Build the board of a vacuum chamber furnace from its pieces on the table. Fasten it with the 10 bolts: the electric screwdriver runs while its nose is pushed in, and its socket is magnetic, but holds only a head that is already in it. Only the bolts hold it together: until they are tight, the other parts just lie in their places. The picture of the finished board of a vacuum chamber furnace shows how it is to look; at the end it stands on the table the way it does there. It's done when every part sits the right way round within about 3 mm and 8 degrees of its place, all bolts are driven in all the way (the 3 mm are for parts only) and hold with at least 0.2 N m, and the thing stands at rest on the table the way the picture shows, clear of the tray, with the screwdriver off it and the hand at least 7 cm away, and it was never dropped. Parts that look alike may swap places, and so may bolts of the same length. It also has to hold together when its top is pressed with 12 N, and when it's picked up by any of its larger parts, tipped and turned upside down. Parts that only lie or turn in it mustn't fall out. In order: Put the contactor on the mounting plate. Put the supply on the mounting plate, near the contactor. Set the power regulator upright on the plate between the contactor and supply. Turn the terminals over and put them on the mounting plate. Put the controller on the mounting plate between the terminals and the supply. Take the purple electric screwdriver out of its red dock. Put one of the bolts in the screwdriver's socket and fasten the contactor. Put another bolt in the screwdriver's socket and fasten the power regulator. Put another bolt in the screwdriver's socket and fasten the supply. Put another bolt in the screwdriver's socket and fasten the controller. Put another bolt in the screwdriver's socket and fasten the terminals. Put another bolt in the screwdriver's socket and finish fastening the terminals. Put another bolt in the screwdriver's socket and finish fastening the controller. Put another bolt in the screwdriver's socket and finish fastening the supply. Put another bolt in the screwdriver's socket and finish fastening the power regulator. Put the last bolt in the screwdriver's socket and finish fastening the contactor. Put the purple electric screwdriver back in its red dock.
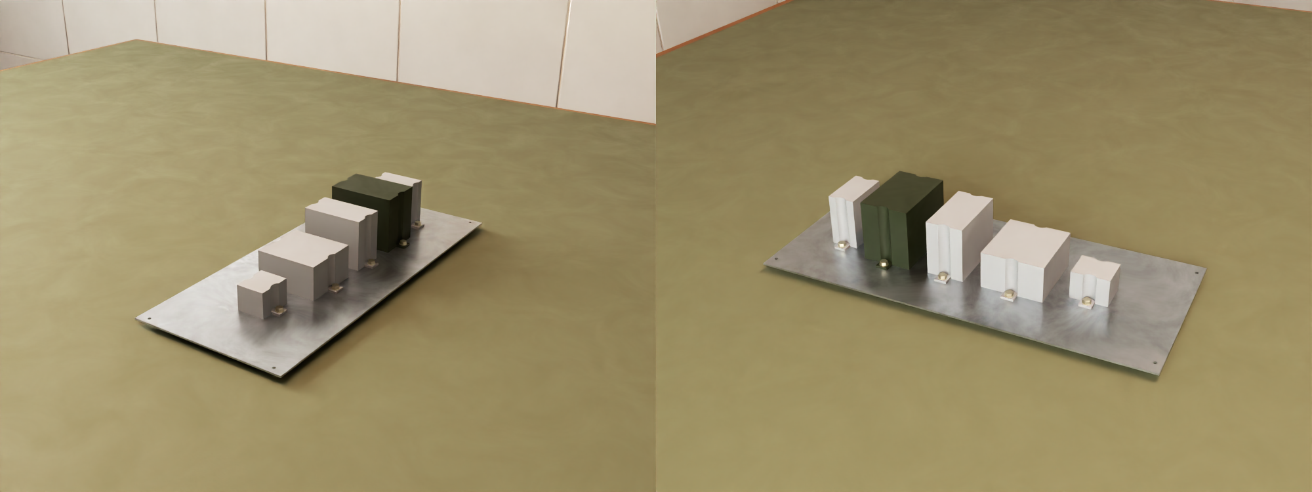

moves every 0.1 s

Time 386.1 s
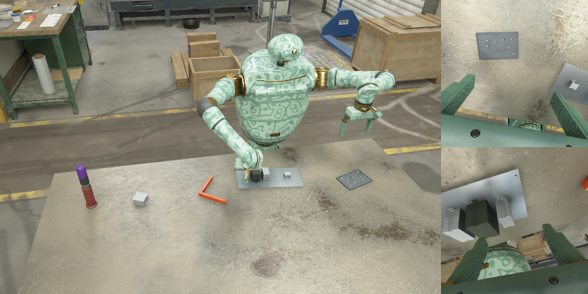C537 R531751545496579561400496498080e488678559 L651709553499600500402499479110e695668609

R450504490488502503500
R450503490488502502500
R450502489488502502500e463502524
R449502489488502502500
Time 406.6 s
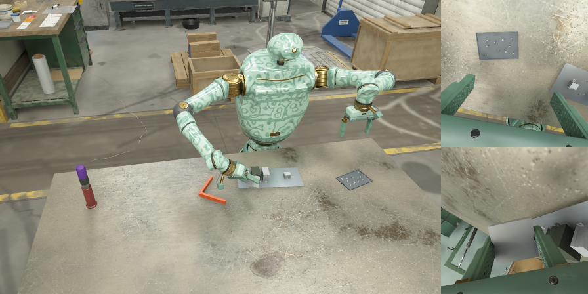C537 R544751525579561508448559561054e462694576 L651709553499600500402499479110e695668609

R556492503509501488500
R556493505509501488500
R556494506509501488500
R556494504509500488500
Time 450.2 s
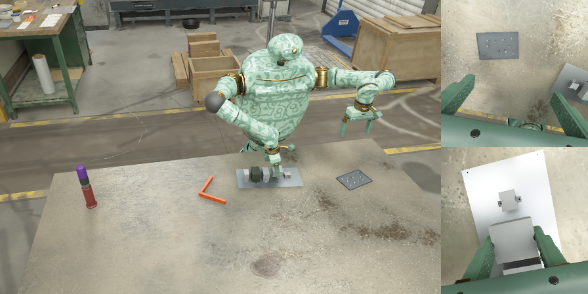C537 R572764556526596502506500400054e498671557 L651709553499600500402499479110e695668609

R500508501
hold
hold
hold
hold
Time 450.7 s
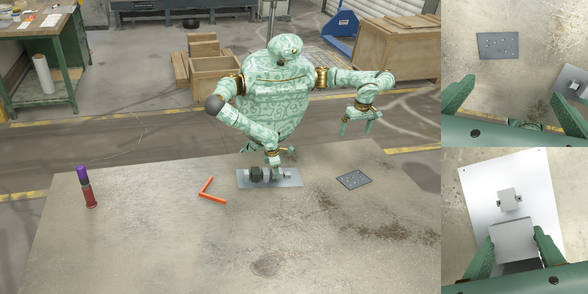C537 R572766556526596502506500400054e498674557 L651709553499600500402499479110e695668609

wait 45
R499500500
R499502499
R499504499
R500505500
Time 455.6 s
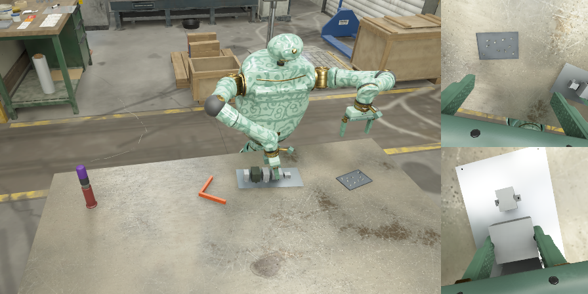C537 R571767555526596502506500400054e498675557 L651709553499600500402499479110e695668609

R500505500
R500505499
R500504499500500499500
R499503500
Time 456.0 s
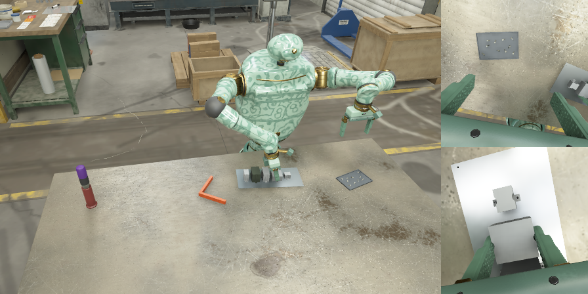C537 R572770555527596502506501400054e498676556 L651709553499600500402499479110e695668609

R499502500
hold
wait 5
R499502500499500500514
hold
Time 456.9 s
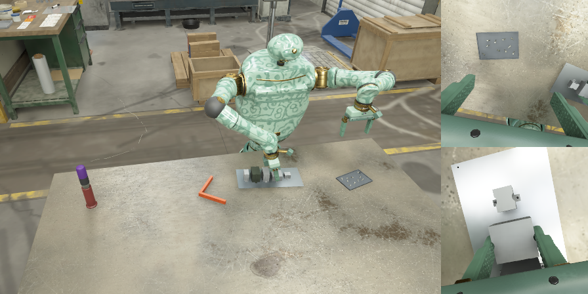C537 R572770555527596502506501400054e498676556 L651709553499600500402499479110e695668609

R500500501
hold
hold
hold
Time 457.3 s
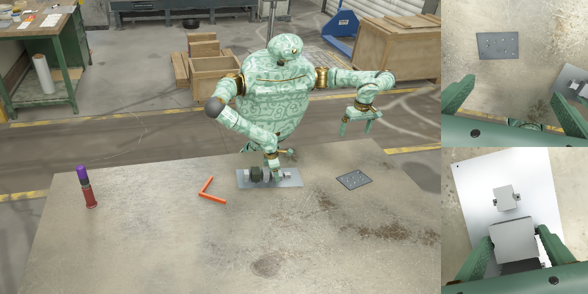C537 R571770555527596501506500400068e498676556 L651709553499600500402499479110e695668609

hold
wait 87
R500495500
R500489500
R500478501
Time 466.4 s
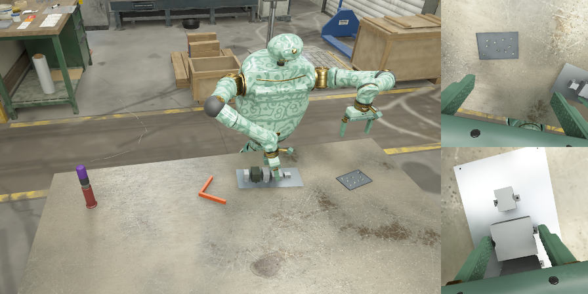C537 R572767555527596501506500400068e497675557 L651709553499600500402499479110e695668609

R500470501
R500464501
R500463500
R500470501
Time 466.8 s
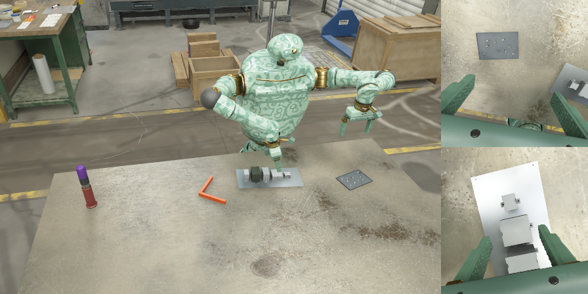C537 R572752555527596501506499400068e494667559 L651709553499600500402499479110e695668609

R500479501
R500489501
hold
hold
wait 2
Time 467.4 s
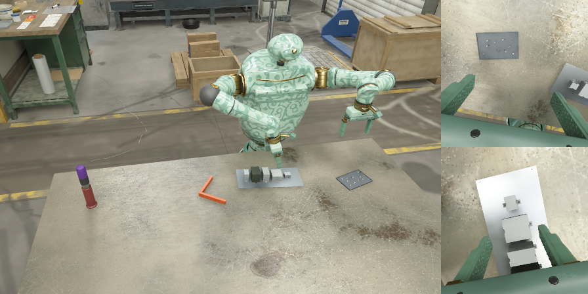C537 R572748555527596501506500400068e493664561 L651709553499600500402499479110e695668609

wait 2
B500497500
B500490500
B500480500
B500469500
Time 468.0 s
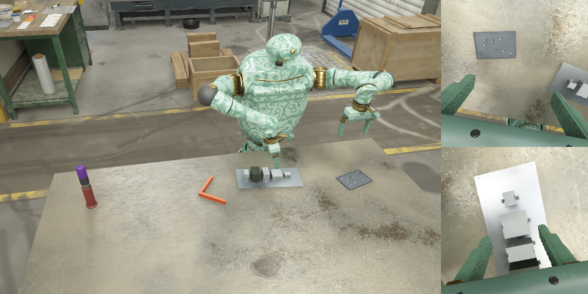C537 R568748555527596501506500400068e489664560 L648709552499600500402499479110e691668608

B500460499
B500453499
B500446500
B501440500
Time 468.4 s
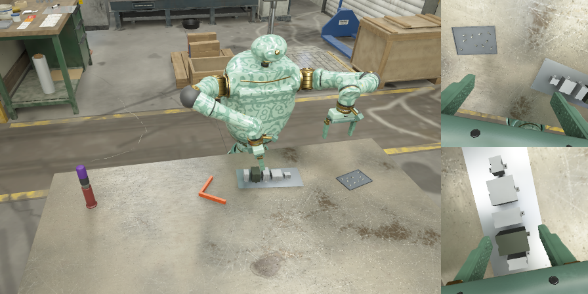C537 R549748551527596501506500400068e470664556 L628709548499600500402499479110e672668604

B501437499
B500434499
B500435499
B500437499
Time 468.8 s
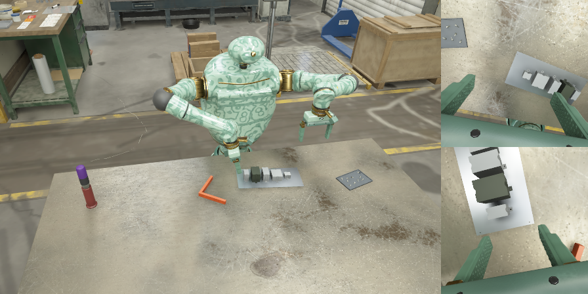C537 R522748545527596501506500400068e443664551 L601708542499600500402499479110e646668598

B500440500
B500446500
B500453499
B500461499
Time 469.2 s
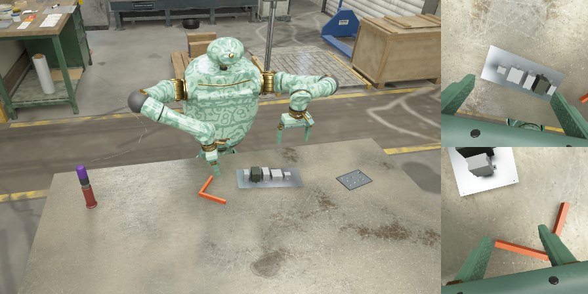C537 R499748540527596501506500400068e420664546 L578709537499600500402499479110e623668593

B500470500
B500480500
B500490500
hold
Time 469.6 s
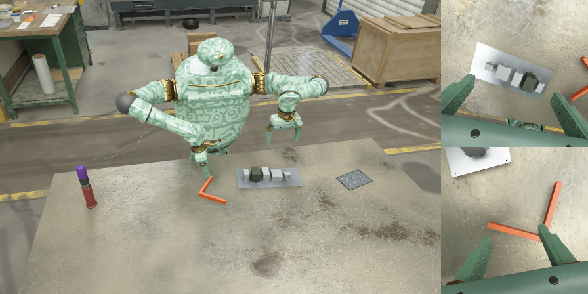C537 R490748538527596501506500400068e411664544 L569708535499600500402499479110e614668591

hold
hold
hold
hold
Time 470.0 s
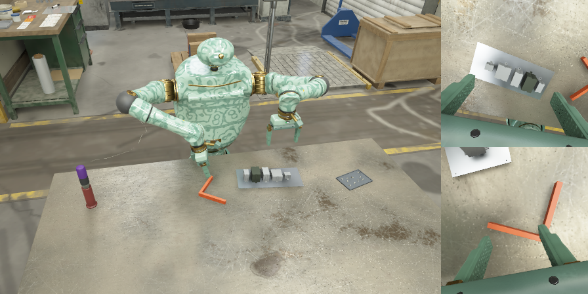C537 R490748538527596501506500400068e411664544 L569709535499600500402499479110e614668591

hold
hold
hold
hold
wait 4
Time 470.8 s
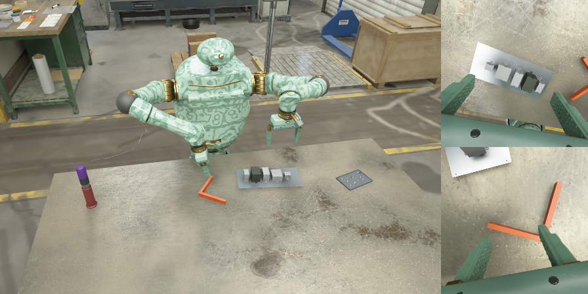C537 R490748538527596501506500400068e411664544 L570709535499600500402499479110e614668591

R499499500500500500497
R494498499
R486496497500499501500
R472492494499498502500
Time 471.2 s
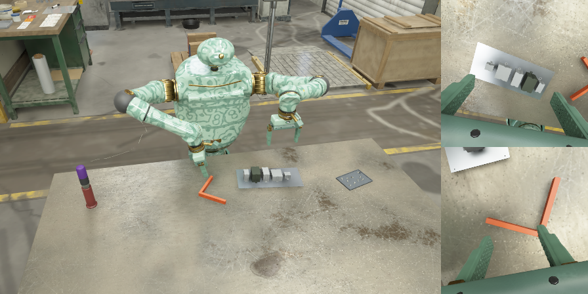C537 R486747537526596501507500400065e409664545 L570709535499600500402499479110e614668591

R460488491499497503500
R452485490499496503500
R448484488499496503500e456504526
R446483488499496503500e455513528
